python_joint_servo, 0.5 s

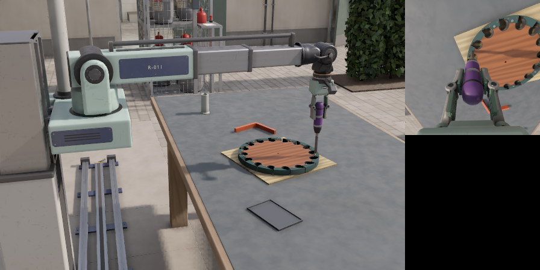R joints -4 89 170 170 0 -89 95, 848 59 190, 1 0 -100, -100 1 -1, 32. Torso joints 695. Base. Camera 83 -1375 728, 21 91 -37, 97 -22 -1
arm.servo_j([-0.078, 1.562, 0.170, 0.170, -0.001, -1.553, 1.654])
arm.gripper.move(0.032)
torso.move(0.695)
base.move(0.000, 0.000, 0.000)

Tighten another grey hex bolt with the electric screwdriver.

arm.servo_j([-0.073, 1.553, 0.170, 0.170, 0.011, -1.546, 1.649])
arm.gripper.move(0.022)
